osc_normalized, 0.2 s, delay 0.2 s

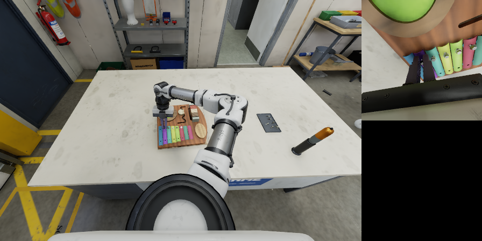R 709 97 46, -31 1 -95, -5 -100 1, 8. Base. Head 0 52. Camera 245 0 687, 62 0 -79, 0 -100 0

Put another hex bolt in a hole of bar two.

[0.001, 0.000, -0.003, 0.000, 0.000, 0.000, 0.86, 0.000, 0.000, 0.000, 0.000, 0.000]
